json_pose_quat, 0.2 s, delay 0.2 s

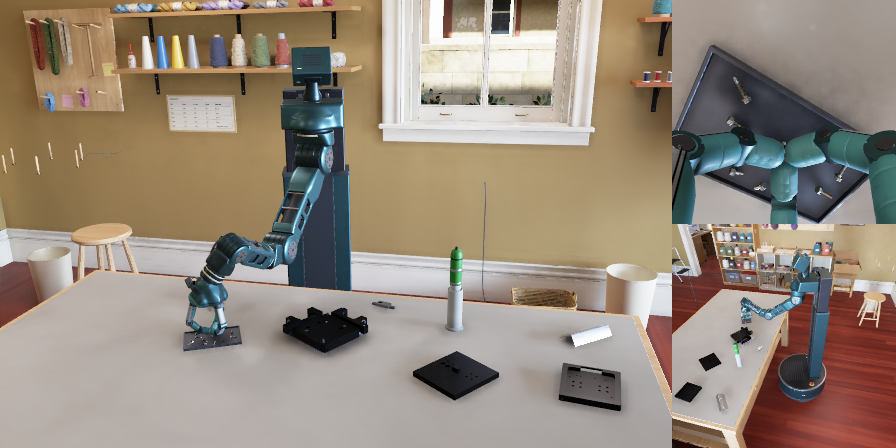R 571 -270 771, 0 0 -100, -24 97 0, 3, tips 0 -9 137, 9 5 137, -9 5 137. Base. Camera 2075 70 1548, -95 0 -30, 1 100 -3
{"arm": {"position": [0.571, -0.270, 0.771], "rotation": [0.001, -0.119, 0.993, 0.000], "gripper": 0.003, "thumb": [0.000, -0.009, 0.137], "index": [0.009, 0.005, 0.137], "middle": [-0.009, 0.005, 0.137]}, "base": [0.000, 0.000, 0.000]}

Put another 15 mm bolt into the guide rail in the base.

{"arm": {"position": [0.571, -0.270, 0.773], "gripper": 0.000, "thumb": [0.000, -0.007, 0.134], "index": [0.005, 0.002, 0.133], "middle": [-0.004, 0.003, 0.133]}}
